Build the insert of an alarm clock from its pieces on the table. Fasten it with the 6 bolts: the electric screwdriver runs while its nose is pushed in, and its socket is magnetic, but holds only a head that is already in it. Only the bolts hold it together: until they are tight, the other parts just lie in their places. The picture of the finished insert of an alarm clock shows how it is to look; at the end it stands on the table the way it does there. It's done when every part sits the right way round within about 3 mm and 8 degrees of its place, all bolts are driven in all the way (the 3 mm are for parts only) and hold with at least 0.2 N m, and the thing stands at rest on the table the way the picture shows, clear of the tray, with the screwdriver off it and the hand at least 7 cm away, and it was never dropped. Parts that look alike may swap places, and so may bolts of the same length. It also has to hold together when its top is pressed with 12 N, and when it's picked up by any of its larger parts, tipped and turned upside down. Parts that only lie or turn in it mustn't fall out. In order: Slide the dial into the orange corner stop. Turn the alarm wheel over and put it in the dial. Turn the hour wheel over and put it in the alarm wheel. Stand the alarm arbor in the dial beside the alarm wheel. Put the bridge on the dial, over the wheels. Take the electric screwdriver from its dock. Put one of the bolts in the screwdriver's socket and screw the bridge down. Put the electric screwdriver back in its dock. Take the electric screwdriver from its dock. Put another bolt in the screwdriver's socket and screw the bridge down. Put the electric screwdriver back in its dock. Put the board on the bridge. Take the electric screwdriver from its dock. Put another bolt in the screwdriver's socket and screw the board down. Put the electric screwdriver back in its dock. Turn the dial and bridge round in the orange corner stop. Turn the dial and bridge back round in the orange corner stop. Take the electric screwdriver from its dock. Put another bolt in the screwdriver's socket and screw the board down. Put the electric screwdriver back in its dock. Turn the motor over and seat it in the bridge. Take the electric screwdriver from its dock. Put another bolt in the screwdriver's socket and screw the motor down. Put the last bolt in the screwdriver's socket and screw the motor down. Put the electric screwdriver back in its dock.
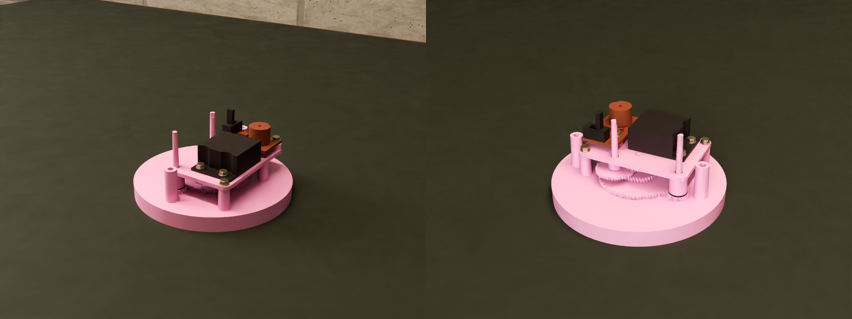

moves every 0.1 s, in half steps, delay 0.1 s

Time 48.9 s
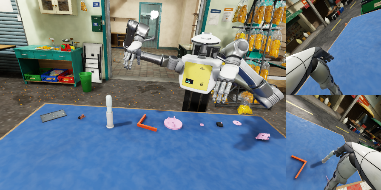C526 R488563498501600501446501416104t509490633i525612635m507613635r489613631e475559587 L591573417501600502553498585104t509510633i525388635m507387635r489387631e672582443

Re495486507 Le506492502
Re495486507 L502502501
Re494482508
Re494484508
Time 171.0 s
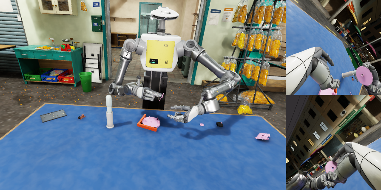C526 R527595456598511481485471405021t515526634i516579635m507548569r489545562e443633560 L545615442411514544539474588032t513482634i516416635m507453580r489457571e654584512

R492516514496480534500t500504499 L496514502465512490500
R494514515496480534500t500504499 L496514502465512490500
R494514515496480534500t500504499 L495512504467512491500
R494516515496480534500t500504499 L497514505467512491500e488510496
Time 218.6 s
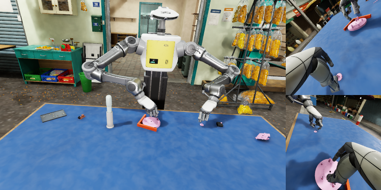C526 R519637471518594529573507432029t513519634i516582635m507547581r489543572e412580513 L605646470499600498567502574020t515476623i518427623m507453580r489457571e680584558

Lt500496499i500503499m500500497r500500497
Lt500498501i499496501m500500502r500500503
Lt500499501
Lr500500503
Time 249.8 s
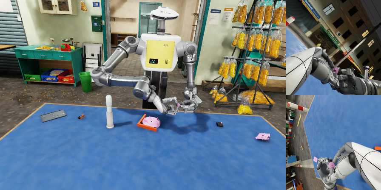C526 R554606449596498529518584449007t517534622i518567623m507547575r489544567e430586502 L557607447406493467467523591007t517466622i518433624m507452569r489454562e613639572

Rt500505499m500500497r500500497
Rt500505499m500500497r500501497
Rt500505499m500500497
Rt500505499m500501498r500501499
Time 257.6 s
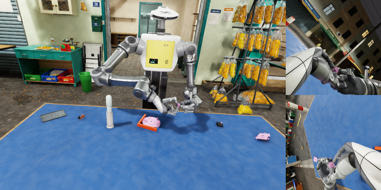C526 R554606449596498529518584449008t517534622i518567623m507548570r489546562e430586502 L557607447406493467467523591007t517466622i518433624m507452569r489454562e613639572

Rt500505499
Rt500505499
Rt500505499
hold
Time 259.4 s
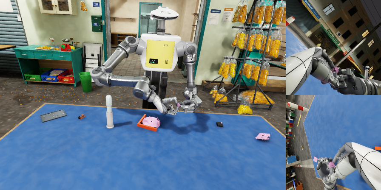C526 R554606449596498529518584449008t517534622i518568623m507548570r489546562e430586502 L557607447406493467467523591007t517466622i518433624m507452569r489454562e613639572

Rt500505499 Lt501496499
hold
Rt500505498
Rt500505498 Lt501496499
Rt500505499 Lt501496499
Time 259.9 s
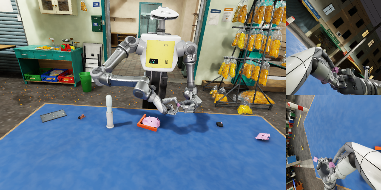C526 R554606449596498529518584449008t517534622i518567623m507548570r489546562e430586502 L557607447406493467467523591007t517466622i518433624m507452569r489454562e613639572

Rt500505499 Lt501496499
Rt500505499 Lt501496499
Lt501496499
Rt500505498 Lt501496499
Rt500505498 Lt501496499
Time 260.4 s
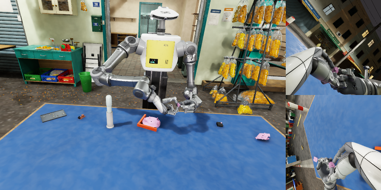C526 R554606449596498529518584449008t517534622i518567623m507548570r489546562e430586502 L557607447406493467467523591007t517466622i518433624m507452569r489454562e613639572

Rt500505499 Lt501496499
Rt500505499 Lt501496499
Rt500505499 Lt501496499
Lt501496499
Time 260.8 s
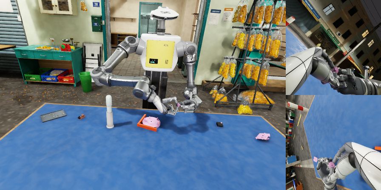C526 R554606449596498529518584449008t517534622i518567623m507548570r489546562e430586502 L557607447406493467467523591007t517466622i518433624m507452569r489454562e613639572

Lt501496499i501506497
Lt501496499
Ri500496499 Lt501496499
Rt500505498
Rt500505499 Li501505498
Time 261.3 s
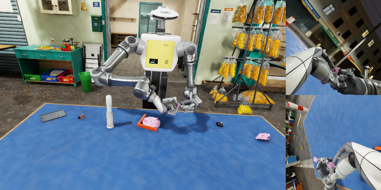C526 R554606449596498529518584449008t517534622i518567624m507548570r489546562e430586502 L557607447406493467467523591007t517466622i518433624m507452569r489454562e613639572

Rt500505499
Rt500505499
Rt500505498
Rt500505498
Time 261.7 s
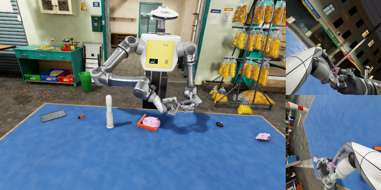C526 R554606449596498529518584449008t517534622i518567624m507548570r489546562e430586502 L557607447406493467467523591007t517466622i518433624m507452569r489454562e613639572

Rt500505498
Rt500505499
Rt500505499 Lt501496499i501504498
Rt500505499 Lt500499500i500502500
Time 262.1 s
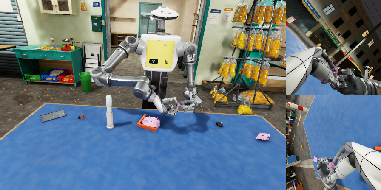C526 R554606449596498529518584449008t517534622i518568624m507548570r489546562e430586502 L557607447406493467467523591007t517466622i518433624m507452569r489454562e613639572

Rt500505498 Lt500501500i500499500
Rt500505498
Rt500505498i501495498 Lt500502500
Rt500505499 Li500498500
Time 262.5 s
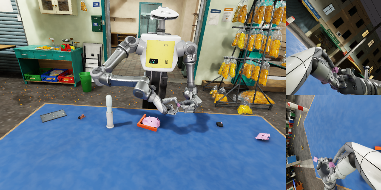C526 R554606449596498529518584449007t517534622i518568624m507548570r489546562e430586502 L556607447406493467467523591009t517467622i518432624m507452569r489454562e613639572

Rt500505499 Lt499503500i499497500
Rt500505499 Lt499505500i499493500m500501503r500501502
Rt500505499 Li499495500m500501506r500501505
Rt500505499 Lm500501508r500502507
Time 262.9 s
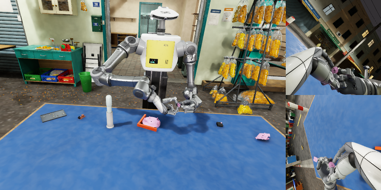C526 R554606449596498529518584449007t517534622i518568624m507548570r489546562e430586502 L556607447406493467467523591015t516471622i518427624m507453571r489455563e613639572

Rt500505499 Lm500500506r500501506
Rt500505499 Lm500500505r500501504
Rt500505498
Rt500505498 Lr500500502
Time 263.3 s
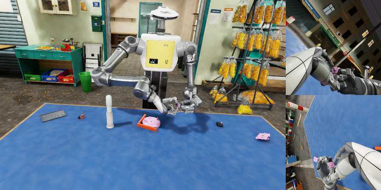C526 R554606449596498529518584449007t517535622i518568624m507548570r489546562e430586502 L556607447406493467467523591017t516472622i517426624m507453579r489457570e613639572

Rt500504498
Rt500504499 L500498503
Rt500504499 L503498502
Rt500505499 L511498505
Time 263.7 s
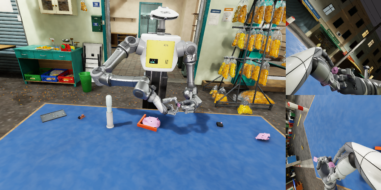C526 R554606449596498529518584449007t517534622i518568624m507548570r489546562e430586502 L556607447406493467467523591017t516472622i517426624m507453580r489456571e613639572

Rt500505499 L520498509
Rt500505499 L525502513498500499500
Rt500505498 L524508512498502496500
R497500505498498506500t500505498 L505516503498506489500
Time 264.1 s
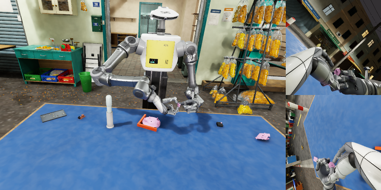C526 R554606449596498529518584449007t517534622i518568624m507548570r489546562e430586502 L561608449406494468467524591017t516472622i517426624m507453580r489456571e617638573

R491504506495498511500t500505498 L480524493497512483500
R484508509490496518500t500504499 L456534486496516478500
R479510512488496524500t500504499 L440538485495518472500
R476512517485494529500t500505499 L437538485492520470500
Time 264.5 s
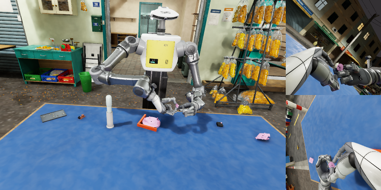C526 R551608451594509531510583445007t517534622i518568624m507548570r489546562e429583502 L555615447403506477479530593017t516472622i517426624m507453580r489456571e628634567

R476514520483494532500t500505499 L438536488491520471500
R478516521481494533500t500505499 L445534491491520471500
R476518520481492533500t500505498 L449532493490522473500
R476518520483492532500t500504498 L452530496488522475500
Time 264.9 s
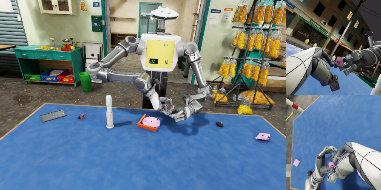C526 R546613454588535532494575435007t517534622i518568624m507548570r489546562e426577500 L542624445404525490501539592017t516472622i517426624m507453580r489456571e635628552

R476518517484494533500t500504498 L455528498488522475500
R475516519483494535500t500504499e503472485 L457526499487524474500
R478516521481492533500t500505499 L460522499486524475500
R478516521483492532500t500505499 L463518501484524477500e520386380
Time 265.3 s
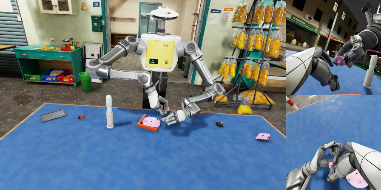C526 R540618458574560530480563425007t517534622i518568624m507548570r489546562e426572498 L532631444409542503524545586017t516472622i517426624m507453580r489456571e643615532

R478518521484494533500t500505499 L469514503484524477500e508366374
R481518521481494533500t500505499 L474510502483524479500
R481518521481492533500t500504498 L477506501483524479500
R480518522484494533500t500504498 L479502505482524480500
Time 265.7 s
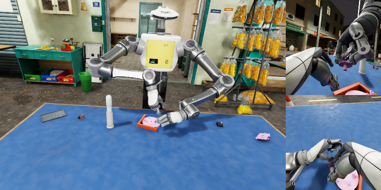C526 R534623461556579524471546416007t517535622i518568624m507548570r489546562e428569496 L525635445418557511545550574017t516473622i517426624m507453580r489456571e645590508

R481520523484494533500t500504498 L480500508481526482500
R481520523483494535500t500505499 L481496506481526482500
R478520524483492535500t500505499e530492482 L483494503480526483500
R477522523483492535500t500505499 L489496502480528486500
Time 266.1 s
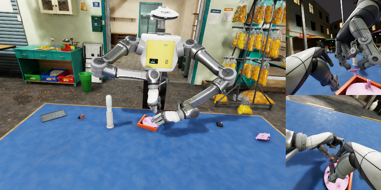C526 R529628465534593515465527410007t517534622i518568624m507548570r489546562e433568493 L521635445430569516564552556017t516473622i517426624m507453580r489456572e638574495

R475522522481494533500t500504499 L494496501480528486500
R477524523483494532500t500504499 L496496499478528487500
R478524524484494533500t500504498e538504485 L497498498476528488500
R481526521485494531500t500505498 L498500496478528490500
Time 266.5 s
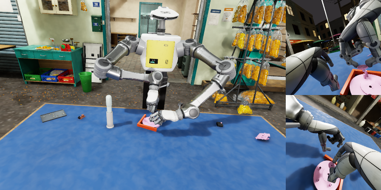C526 R523633469510599503466506406007t517534622i518567624m507548570r489546562e439568490 L520635445440578518579553533017t516473622i517426624m507453580r489456572e629561486

R484530516487496525500t500505498 L502504494479528492500
R489536512491498516500t500505499 L506508492477528494500
R493540507496498509500t499505499 L507510490477528494500
R495536504t499505499 L507510490478526497500
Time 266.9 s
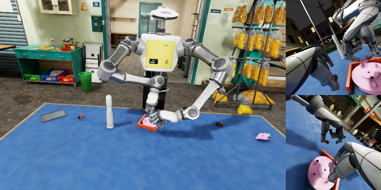C526 R519640472494600495469493405007t517534622i518567624m507548570r489546562e445571488 L521637443448584515586551506017t516473622i517426624m507453580r489456572e620555482

R498530503t500505498e503512502 L505510489480524498500
R500520503t500505498 L507508490482520497500
R502508501t499505498 L505504493487516498500e470502494
R502502501t499504499 L504500498
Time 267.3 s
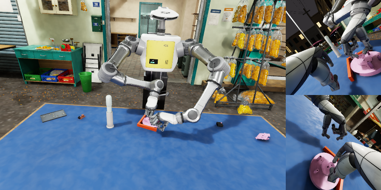C526 R518646472493600494469492405007t517534622i518567624m507548570r489546562e446574489 L523640441452587511586549485017t516473622i517426624m507453580r489456572e614556480

Rt499504499
Rt499505499 L500498503500500500500
R500498503t499505498
Rt499505498
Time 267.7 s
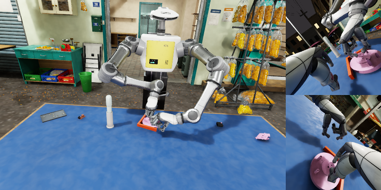C526 R519646472493600494469492405007t517534622i518567624m507548570r489546562e446575489 L523640441453587511585549482017t516473622i517426624m507453580r489456572e612555480

Rt499505498
Rt499505499
Rt499505499
Rt499505499
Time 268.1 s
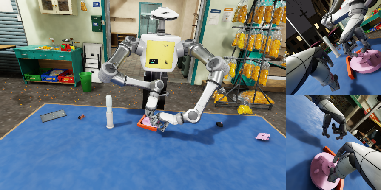C526 R519646472493600494469493405007t517534622i518567624m507548570r489546562e446575489 L523640441453587511585549482017t516473622i517426624m507453580r489456572e612555480

Rt499505498
Rt499505498
Rt499505498
Rt499505498
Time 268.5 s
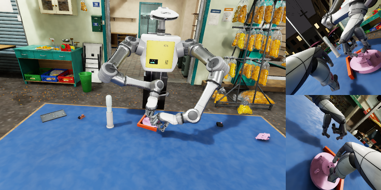C526 R519646472493600494469493405007t517534622i518567624m507548570r489546562e446575489 L523640441453587511585549482017t516473622i517426624m507453580r489456572e612555480

Rt499505498
Rt499505498
Rt499505499
Rt499505499
Rt499505499
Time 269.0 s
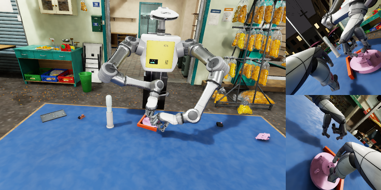C526 R519646472493600494469493405007t517534622i518567624m507548570r489546562e446575489 L523640441453587511585549482017t516473622i517426624m507453580r489456572e612555480

Rt499505498
Rt499505498
Rt499505498
Rt499505498
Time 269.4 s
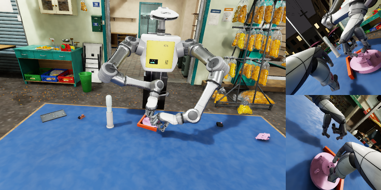C526 R519646472493600494469493405007t517534622i518567624m507548570r489546562e446575489 L523640441453587511585549482017t516473622i517426624m507453580r489456572e612555480

Rt499505498
Rt499505498
Rt499505499
Rt499505499
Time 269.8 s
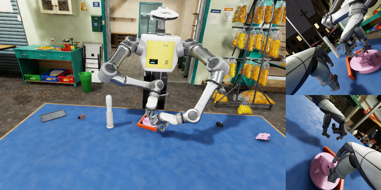C526 R519646472493600494469493405007t517534622i518567624m507548570r489546562e446575489 L523640441453587511585549482017t516473622i517426624m507453580r489456572e612555480

Rt499505499
Rt499505498
Rt499505498
Rt499505498
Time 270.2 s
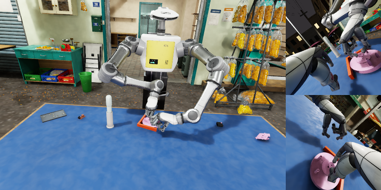C526 R519646472493600494469493405007t517534623i518567624m507548570r489546562e446575489 L523640441453587511585549482017t516473622i517426624m507453580r489456572e612555480

Rt499505498
Rt499505498
Rt499505498
Rt499505499
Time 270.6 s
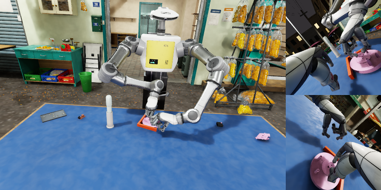C526 R519646472493600494469493405007t517534622i518567624m507548570r489546562e446575489 L523640441453587511585549482017t516473622i517426624m507453580r489456572e612555480

Rt499505499
Rt499505499
Rt499505498
Rt499505498
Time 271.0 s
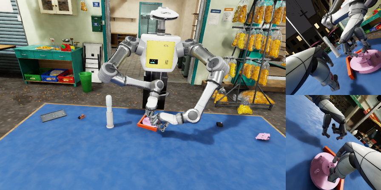C526 R519646472493600494469493405007t517534623i518567624m507548570r489546562e446575489 L523640441453587511585549482017t516473622i517426624m507453580r489456572e612555480

Rt499505498
Rt499505498
Rt499505498
Rt499505498
Rt499505499
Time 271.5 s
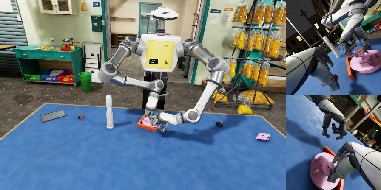C526 R519646472493600494469493405007t517534622i518567624m507548570r489546562e446575489 L523640441453587511585549482017t516473622i517426624m507453580r489456572e612555480

Rt499505499
Rt499505499
Rt499505498
Rt499505498
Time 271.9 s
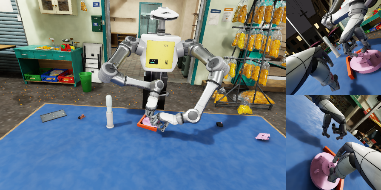C526 R519646472493600494469493405007t517534622i518567624m507548570r489546562e446575489 L523640441453587511585549482017t516473622i517426624m507453580r489456572e612555480

Rt499505498
Rt499505498
Rt499505498
Rt499505498
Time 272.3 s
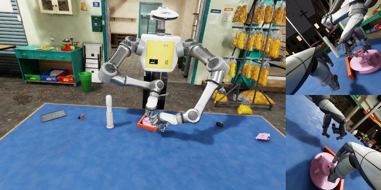C526 R519646472493600494469493405007t517534622i518567624m507548570r489546562e446575489 L523640441453587511585549482017t516473622i517426624m507453580r489456572e612555480

Rt499505499
Rt499505499
Rt499505499
Rt499505498
